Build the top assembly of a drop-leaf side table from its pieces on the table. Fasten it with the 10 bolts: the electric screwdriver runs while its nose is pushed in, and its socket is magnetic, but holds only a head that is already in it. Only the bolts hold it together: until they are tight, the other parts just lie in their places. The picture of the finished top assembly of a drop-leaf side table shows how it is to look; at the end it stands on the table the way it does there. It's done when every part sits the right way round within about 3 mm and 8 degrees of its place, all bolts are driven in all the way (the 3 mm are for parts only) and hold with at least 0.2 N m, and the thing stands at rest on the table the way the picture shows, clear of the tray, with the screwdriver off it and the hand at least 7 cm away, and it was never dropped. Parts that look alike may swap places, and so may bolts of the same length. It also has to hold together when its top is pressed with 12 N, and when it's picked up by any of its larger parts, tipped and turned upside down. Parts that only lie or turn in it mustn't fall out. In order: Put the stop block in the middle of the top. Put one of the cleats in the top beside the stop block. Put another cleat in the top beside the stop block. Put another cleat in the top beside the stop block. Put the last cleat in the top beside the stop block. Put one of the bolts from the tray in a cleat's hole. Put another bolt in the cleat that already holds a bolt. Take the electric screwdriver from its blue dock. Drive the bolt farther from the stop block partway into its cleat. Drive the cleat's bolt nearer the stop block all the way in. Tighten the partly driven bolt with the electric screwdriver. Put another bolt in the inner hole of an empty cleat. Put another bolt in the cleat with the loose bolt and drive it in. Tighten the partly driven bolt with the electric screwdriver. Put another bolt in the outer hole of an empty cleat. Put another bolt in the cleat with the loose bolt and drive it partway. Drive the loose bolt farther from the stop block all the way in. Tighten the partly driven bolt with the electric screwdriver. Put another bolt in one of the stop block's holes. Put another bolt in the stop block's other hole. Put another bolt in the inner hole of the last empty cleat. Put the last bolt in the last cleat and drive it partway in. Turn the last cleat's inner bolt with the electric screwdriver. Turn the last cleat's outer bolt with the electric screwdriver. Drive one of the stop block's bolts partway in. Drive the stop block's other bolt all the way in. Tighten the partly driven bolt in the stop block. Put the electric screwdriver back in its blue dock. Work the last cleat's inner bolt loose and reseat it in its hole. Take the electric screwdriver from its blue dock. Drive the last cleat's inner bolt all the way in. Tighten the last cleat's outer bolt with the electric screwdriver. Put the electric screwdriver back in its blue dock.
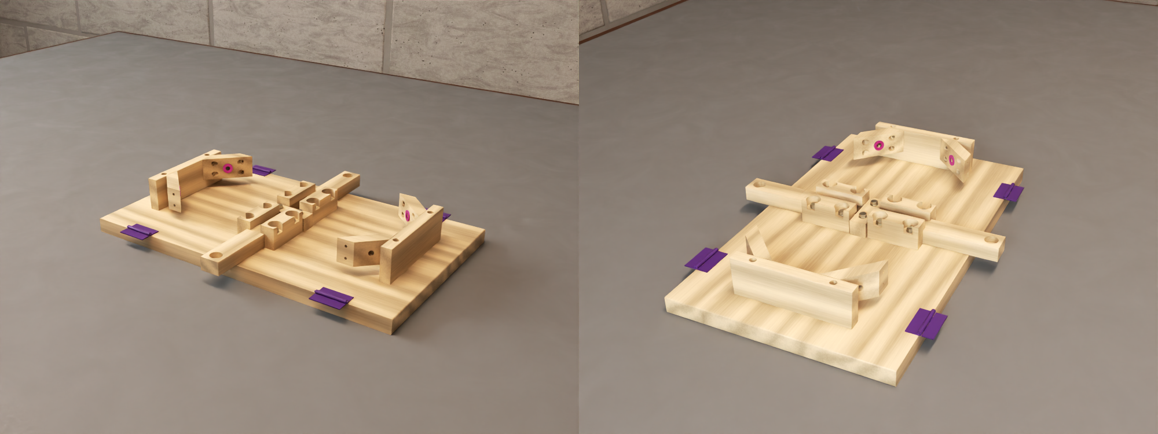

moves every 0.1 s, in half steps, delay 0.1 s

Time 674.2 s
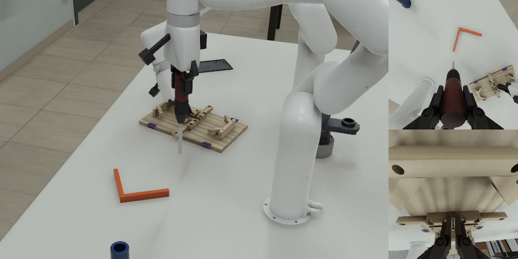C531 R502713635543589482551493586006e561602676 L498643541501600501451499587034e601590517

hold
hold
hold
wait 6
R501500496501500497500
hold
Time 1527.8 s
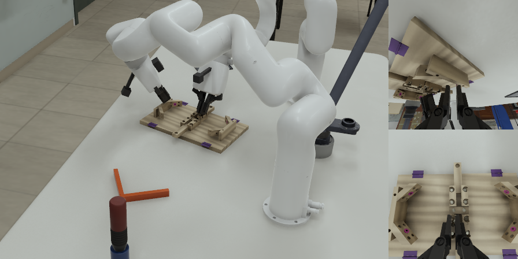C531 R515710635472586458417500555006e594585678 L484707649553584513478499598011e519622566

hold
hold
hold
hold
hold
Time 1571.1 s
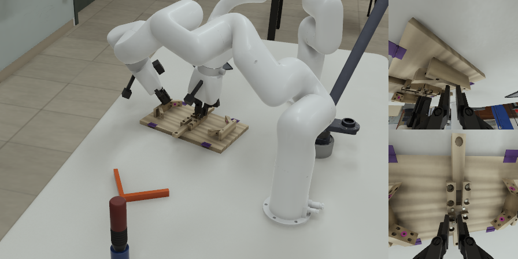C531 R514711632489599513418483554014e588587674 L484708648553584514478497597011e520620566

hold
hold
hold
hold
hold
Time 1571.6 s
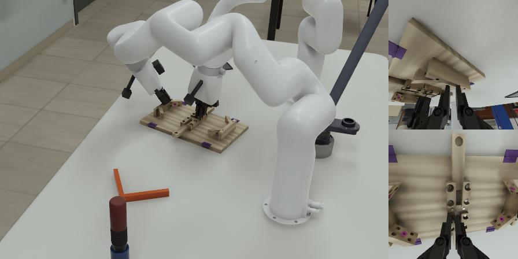C531 R514711632489599513418483554006e588587674 L484708648552584514478497597011e520620566

hold
hold
hold
hold
hold
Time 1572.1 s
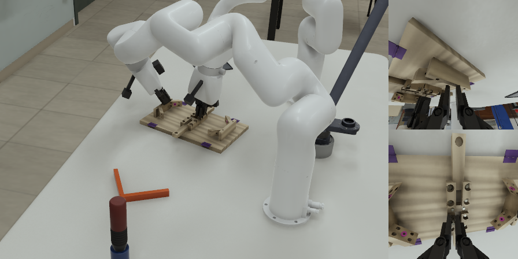C531 R514711632488599513418483554006e588587674 L484708648552584514478497597011e520620566

hold
hold
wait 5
R499500503499500503500
R499498503497500503500
R501498502495500504500
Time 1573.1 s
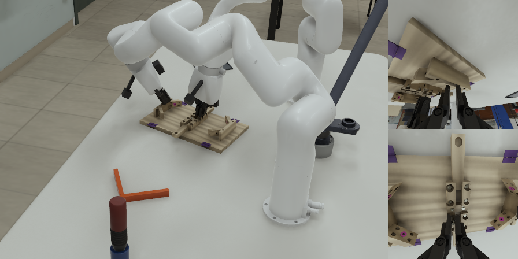C531 R514711633487598512418483554006e588587674 L484708648552584514478497597011e520620566

hold
R503498501496500501500
R503498501496500501500
R500498500495500504500
R500498500
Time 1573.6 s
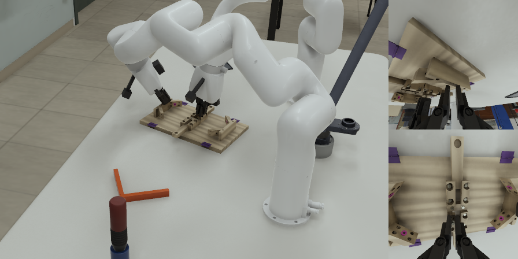C531 R514710633485599508418483555006e590586675 L484708648553584514478497597011e520620566

R501498502496500501500
R501498502496500501500
R501498502494500502500
hold
hold
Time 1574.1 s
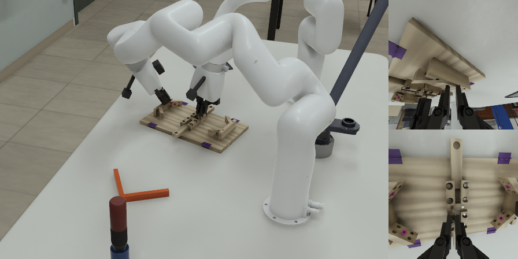C531 R514710633484599504418484556006e592586676 L484708648552584514478497597011e520620566

hold
hold
hold
hold
hold
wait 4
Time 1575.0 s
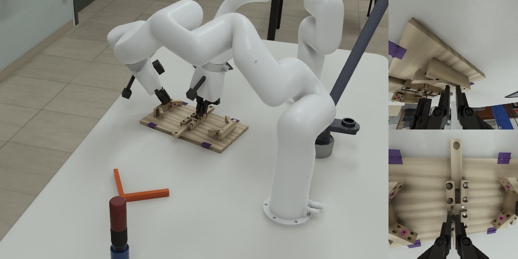C531 R514710633484599504418484556006e592586676 L484708648552584514478497597011e520620566

hold
hold
hold
hold
hold
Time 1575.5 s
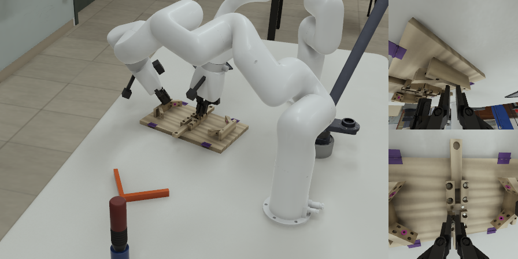C531 R514710633484599504418484556006e592586676 L484708648552584514478497597011e520620566

hold
hold
hold
hold
hold
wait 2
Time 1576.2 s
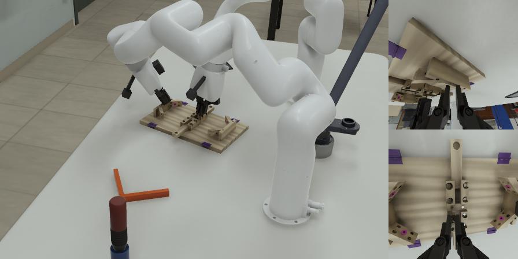C531 R514710633484599504418484556006e592586676 L484708648552584514478497597011e520620566

hold
hold
hold
hold
hold
hold
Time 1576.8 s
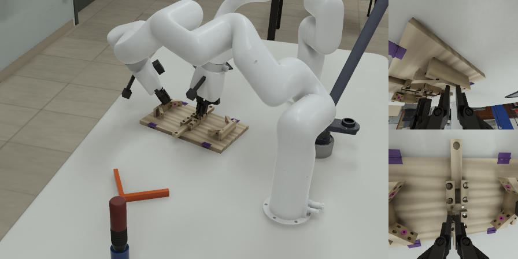C531 R514710633484599504418484556006e592586676 L484708648552584514478497597011e520620566

hold
hold
hold
hold
hold
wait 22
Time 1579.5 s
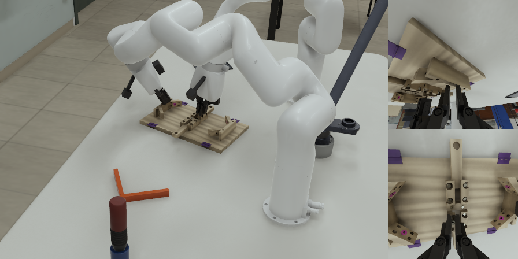C531 R514710633484599504418484556006e592586676 L484708648552584514478497597011e520620566

hold
hold
hold
hold
hold
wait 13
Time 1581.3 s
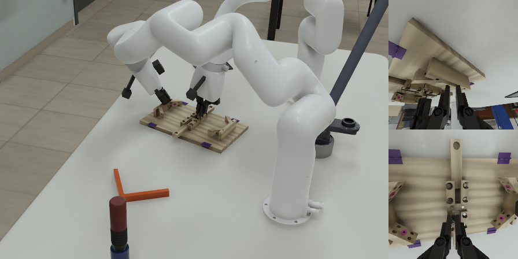C531 R514710633484599504418484556006e592586676 L484708648552584514478497597011e520620566

hold
hold
hold
hold
hold
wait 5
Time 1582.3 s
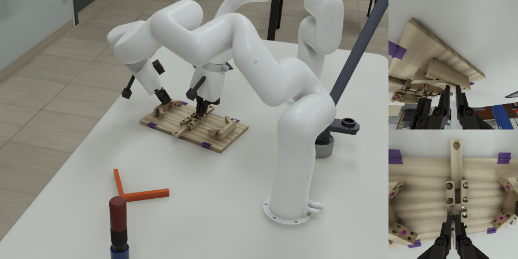C531 R514710633484599504418484556006e592586676 L484708648552584514478497597011e520620566

hold
hold
hold
hold
hold
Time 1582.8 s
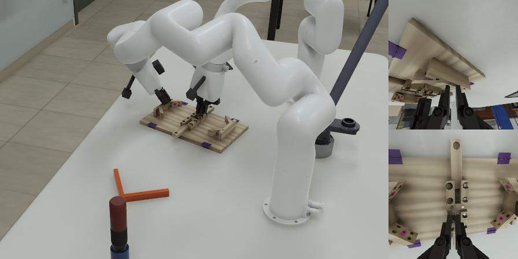C531 R514710633483599505418484555006e592586676 L484708648552584514478497597011e520620566

hold
hold
R501498502495500504500
R503498503488500508500
R503498503485502511500
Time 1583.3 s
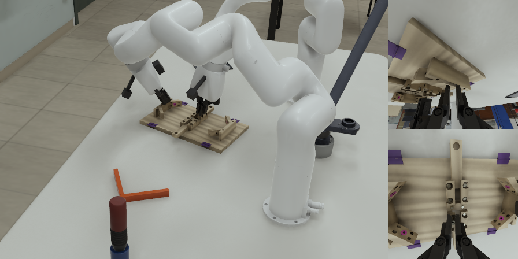C531 R515710633481598501419484556006e593585676 L484708648552584514478497597011e520620566

R503498503484502509500
R503498503482500510500
R503498503482500510500
R503498503490500507500
hold
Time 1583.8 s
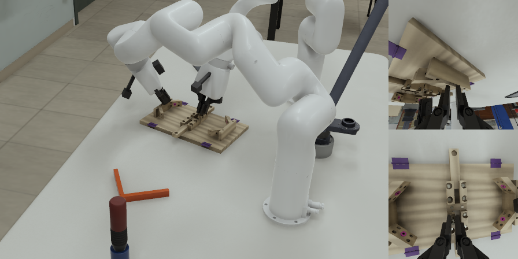C531 R515710634472595488420484558006e595585678 L484708648552584514478497597011e520620566

R501498502
hold
hold
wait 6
R501498502501500497500
R500498500508500493500
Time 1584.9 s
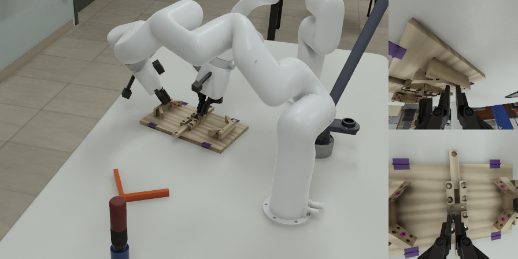C531 R515710634472595488420484558006e595585678 L484708648552584514478497597011e520620566

R497498499515500489500
R497498497519500488500
R497498497521500487500
R498496494522500489500
R498496494520500490500
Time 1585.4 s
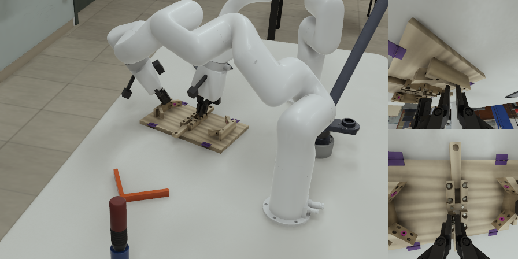C531 R515710633482598504419484556006e592586676 L484708648552584514478497597011e520620566

R496496495519500488500
R496496495517500488500
hold
R499494496506500498500
R499496498502500499500
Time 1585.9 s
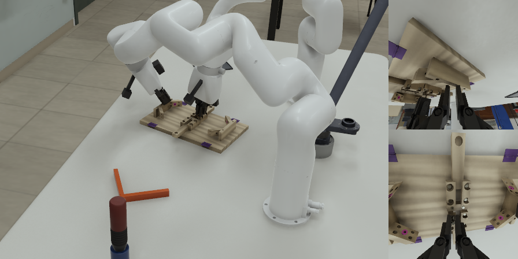C531 R514710633490598515418483554006e588587674 L484708648552584514478497597011e520620566

hold
hold
hold
hold
hold
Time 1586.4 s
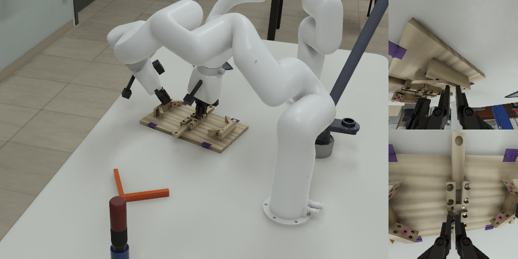C531 R514710632490598515417483554006e587587674 L484708648552584514478497597011e520620566

hold
hold
hold
hold
hold
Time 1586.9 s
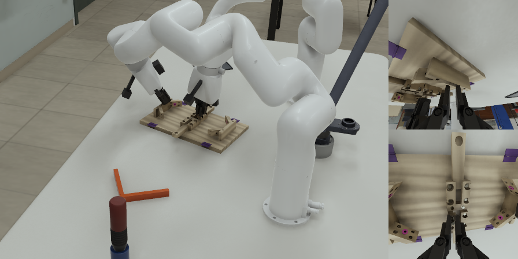C531 R514710632490598515417483554006e587587674 L484708648552584514478497597011e520620566

hold
hold
hold
hold
hold
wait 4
